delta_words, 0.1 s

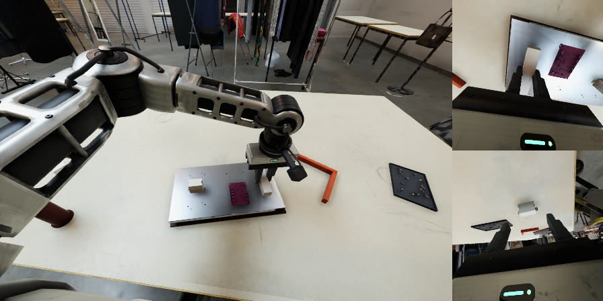R 662 353 24, -62 71 33, -48 0 -88, 75. L 107 368 247, 0 100 1, -99 0 -11, 22. Base. Head 6 46. Camera 429, 0 72 69, 100 0 0

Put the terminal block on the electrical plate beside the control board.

R right 0 L right 0 ccw 1 close 22
